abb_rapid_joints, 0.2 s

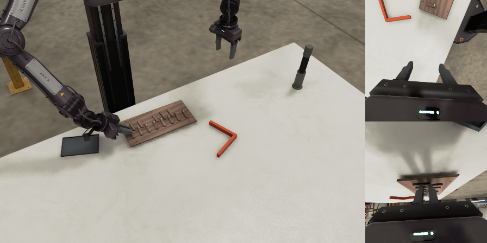R joints 50 46 -109 76 -12 25 32, 394 -132 35, 3 73 -69, -100 4 0, 12. L joints 103 71 -122 115 -70 -5 52, 390 328 253, 0 0 -100, -98 -17 0, 68. Torso joints 883. Base. Camera 1350 -430 1148, -59 34 -74, 50 86 0
T_ROB_R: MoveAbsJ [49.5,45.8,-109.2,75.5,-12.1,25.1,31.6], vmax, fine, tool0;
T_ROB_R: g_MoveTo 12.1;
T_ROB_L: MoveAbsJ [102.7,71.2,-122.2,115.1,-69.8,-4.9,51.9], vmax, fine, tool0;
T_ROB_L: g_MoveTo 68.0;
Set_torso [882.6];
Set_base [0.0,0.0,0.0];

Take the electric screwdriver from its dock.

T_ROB_R: MoveAbsJ [50.4,47.1,-109.0,77.6,-12.8,24.4,31.7], vmax, fine, tool0;
Set_base [0.0,-0.1,0.0];
